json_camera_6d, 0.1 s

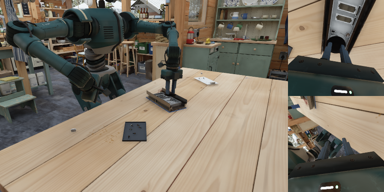R -199 -2 873, 14 31 94, -20 94 -28, 40. L 144 -24 1041, -4 95 32, 87 -12 47, 27. Base. Camera 436, 0 -93 -36
{"right": {"position": [-0.199, -0.002, 0.873], "rotation": [0.969, 0.151, -0.197, -0.204, 0.938, -0.280], "gripper": 0.040}, "left": {"position": [0.144, -0.024, 1.041], "rotation": [-0.485, -0.295, 0.823, 0.874, -0.125, 0.470], "gripper": 0.027}, "base": [0.000, 0.000, 0.000]}

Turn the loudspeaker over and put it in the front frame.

{"right": {"position": [-0.232, 0.024, 0.848], "rotation": [0.995, 0.005, -0.103, -0.062, 0.826, -0.560], "gripper": 0.040}, "left": {"position": [0.148, -0.006, 1.048], "rotation": [-0.493, -0.310, 0.813, 0.870, -0.165, 0.464], "gripper": 0.000}, "base": [0.000, 0.000, 0.000]}
